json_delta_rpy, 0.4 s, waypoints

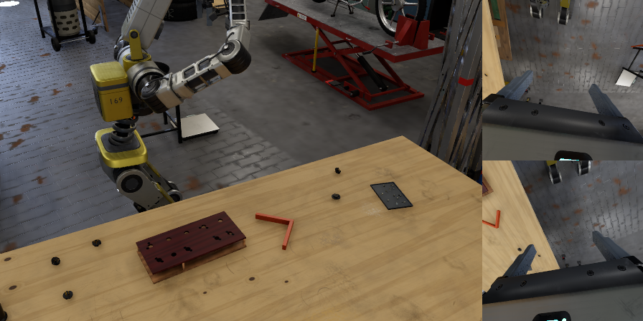R 384 -124 1207, 0 0 -100, 3 100 0, 110. L 368 165 1252, 0 -1 -100, 3 100 -1, 110. Base. Camera -282 -1609 1794, 35 76 -55, 91 -42 0

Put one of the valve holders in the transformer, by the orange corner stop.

{"right": {"position": {"x": -5.6, "y": -18.1, "z": 0.0}, "rotation": {"roll": 0.0, "pitch": -0.1, "yaw": -2.8}}, "left": {"position": {"x": 7.6, "y": -17.2, "z": -0.2}, "rotation": {"roll": 0.0, "pitch": 0.0, "yaw": -2.8}}, "base": {"forward": 27.1, "left": -1.9, "turn_left": -8.1}}
